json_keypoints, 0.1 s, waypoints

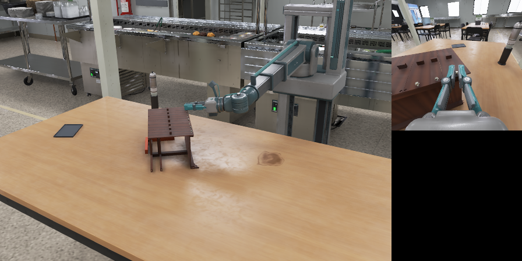R 817 -229 170, 34 -93 -12, -94 -34 0, 7. Base. Camera 2148 689 763, -76 -51 -40, -54 84 -3
{"arm": {"points": [776.3, -117.3, 183.9, 829.5, -224.7, 169.6, 804.5, -233.8, 169.6]}, "base": [0.0, 0.0, 0.000]}

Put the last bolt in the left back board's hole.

{"arm": {"points": [776.2, -117.1, 184.5, 832.2, -223.5, 170.2, 801.5, -234.7, 170.2]}, "base": [0.0, 0.3, 0.000]}
